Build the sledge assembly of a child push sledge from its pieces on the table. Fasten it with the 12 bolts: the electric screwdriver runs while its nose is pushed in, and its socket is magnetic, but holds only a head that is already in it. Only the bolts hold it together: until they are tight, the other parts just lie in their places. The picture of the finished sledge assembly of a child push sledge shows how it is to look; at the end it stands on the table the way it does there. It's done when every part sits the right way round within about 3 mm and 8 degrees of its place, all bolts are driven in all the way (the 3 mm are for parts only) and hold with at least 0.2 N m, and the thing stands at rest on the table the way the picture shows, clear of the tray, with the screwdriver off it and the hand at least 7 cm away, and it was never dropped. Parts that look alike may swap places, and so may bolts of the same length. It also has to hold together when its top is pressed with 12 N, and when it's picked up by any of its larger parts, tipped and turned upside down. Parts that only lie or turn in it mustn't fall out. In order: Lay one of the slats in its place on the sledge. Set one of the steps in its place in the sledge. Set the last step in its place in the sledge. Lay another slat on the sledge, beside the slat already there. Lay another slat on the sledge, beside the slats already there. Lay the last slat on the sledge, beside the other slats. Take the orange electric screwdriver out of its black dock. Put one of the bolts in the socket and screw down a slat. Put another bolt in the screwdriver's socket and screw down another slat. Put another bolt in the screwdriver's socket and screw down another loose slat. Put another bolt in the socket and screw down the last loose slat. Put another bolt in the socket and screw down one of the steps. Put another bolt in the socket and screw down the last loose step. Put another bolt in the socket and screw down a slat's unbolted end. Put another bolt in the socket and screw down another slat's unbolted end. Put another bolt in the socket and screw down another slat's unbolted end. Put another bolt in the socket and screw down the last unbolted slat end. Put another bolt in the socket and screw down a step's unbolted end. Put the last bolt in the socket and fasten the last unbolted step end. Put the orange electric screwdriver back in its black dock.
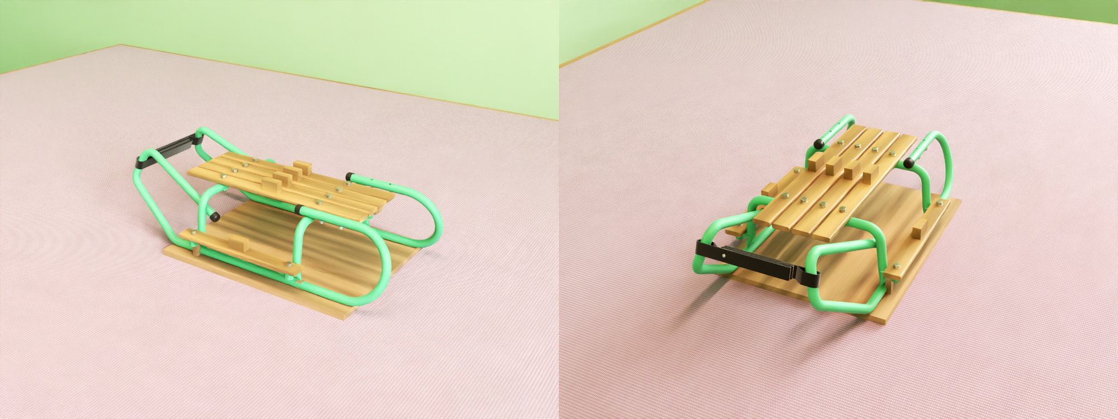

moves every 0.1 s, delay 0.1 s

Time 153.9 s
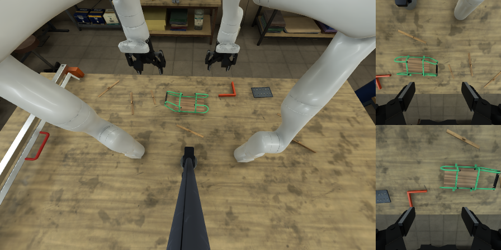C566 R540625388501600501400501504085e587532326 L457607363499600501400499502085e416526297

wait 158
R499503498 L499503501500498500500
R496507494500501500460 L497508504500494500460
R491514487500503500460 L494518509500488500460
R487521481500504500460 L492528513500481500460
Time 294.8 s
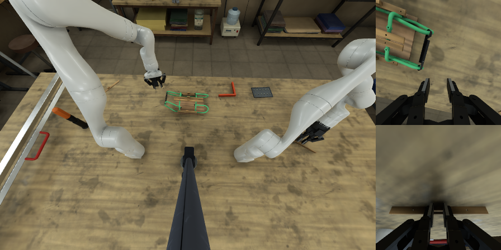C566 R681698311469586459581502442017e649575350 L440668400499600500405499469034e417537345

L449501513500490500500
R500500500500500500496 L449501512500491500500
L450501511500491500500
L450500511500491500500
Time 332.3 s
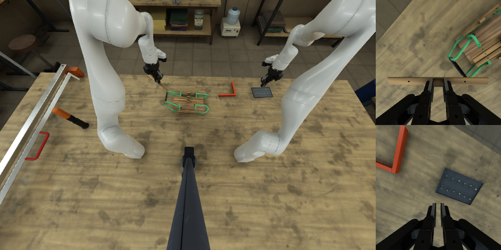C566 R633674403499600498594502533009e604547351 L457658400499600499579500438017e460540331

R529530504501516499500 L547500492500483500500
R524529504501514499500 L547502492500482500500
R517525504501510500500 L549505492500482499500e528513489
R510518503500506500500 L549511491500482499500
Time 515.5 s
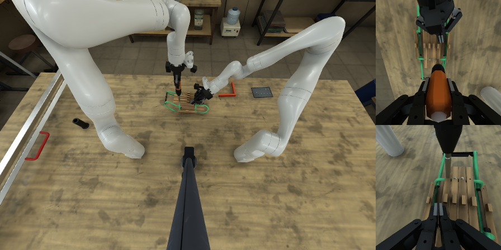C566 R507681374430570485490512599001e621573370 L486641377495600499498499400033e443531321

hold
hold
L500504500
L500504499
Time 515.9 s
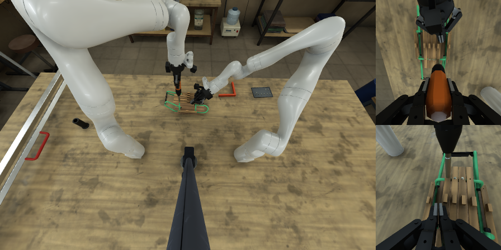C566 R507681374430570485490512599001e621573370 L486641377495600499498499400033e443531321

hold
L499504499
hold
hold
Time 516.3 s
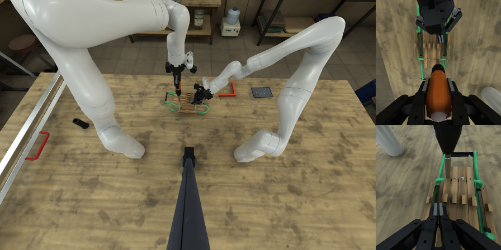C566 R507681374430570485490512599001e621573370 L486641377496600500498500400033e443531321

hold
L500504499
hold
hold
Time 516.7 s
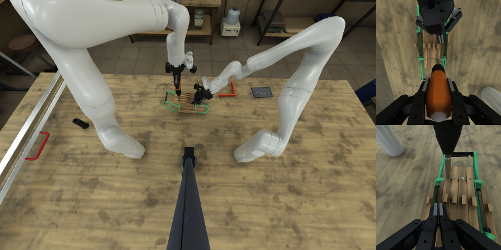C566 R507681374430570485490512599001e621573370 L486641377496600500498500400033e443531321

L500504500
hold
hold
hold
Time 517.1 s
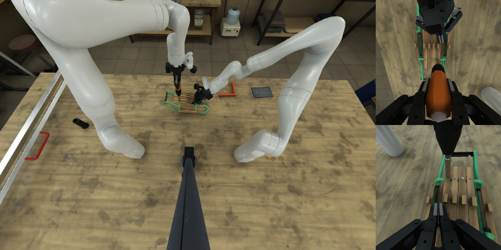C566 R507681374430570485490512599001e621573370 L486641377495600500498499400033e443531321

hold
hold
hold
hold
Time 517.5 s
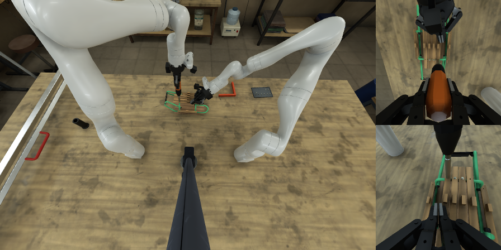C566 R507681374430570485490512599001e621573370 L486641377495600500498499400033e443531321

L500504499
hold
L500504500
hold
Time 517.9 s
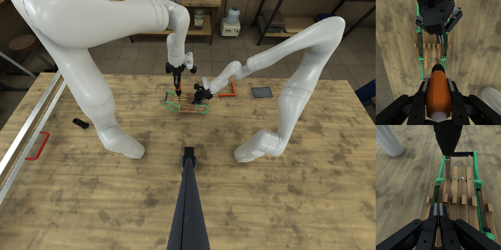C566 R507681374430570485490512599001e621573370 L486641377495600500498500400033e444531321

L500504500
hold
hold
hold
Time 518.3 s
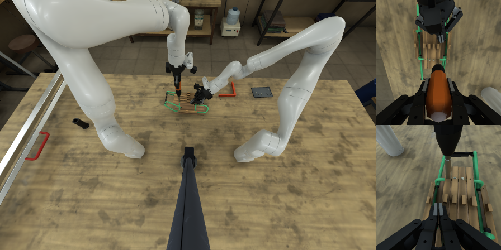C566 R507681374430570485490512599001e621573370 L486642377495600500498499400033e444532321

hold
L500504500
hold
hold
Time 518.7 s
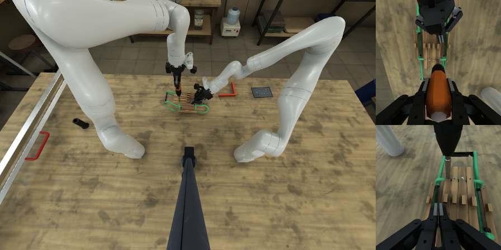C566 R507681374430570485490512599001e621573370 L486642377495600499498499400033e444532321

hold
L500504500
hold
hold
